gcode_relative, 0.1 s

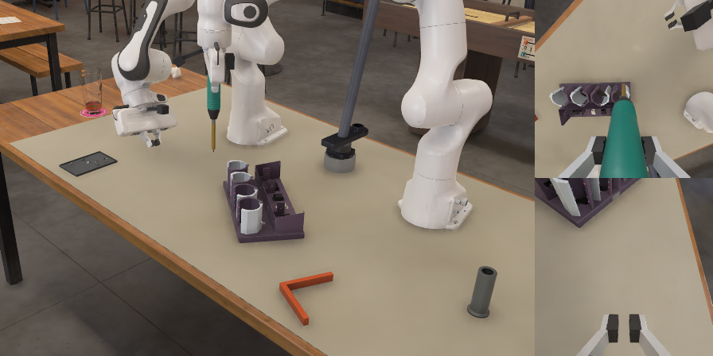R 468 -342 108, 10 64 -76, 99 1 14, 11. L 407 -142 328, 1 -1 -100, -59 -80 0, 36. Camera 1479 1069 888, -65 -61 -46, -70 72 4

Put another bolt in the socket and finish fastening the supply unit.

T1 G91 G1 X6.4 Y-9.0 Z-2.0 A-4.2 B-2.3 C5.6 S11.0
T2 G91 G1 X-7.0 Y19.4 Z1.0 A-0.2 B0.3 C6.5 S26.2
